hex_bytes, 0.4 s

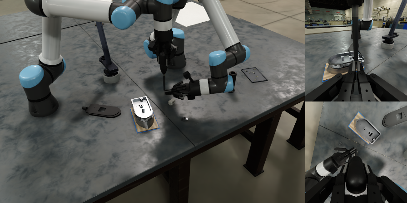R 20 568 1017, -1 100 1, -81 -1 58, 35. L 43 747 1016, -98 18 9, 9 0 100, 2. Camera 865, -3 62 78, 100 5 0

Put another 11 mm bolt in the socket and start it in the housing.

7CF7FE7FF7FB7F94D5FFF800800800800800800FFF
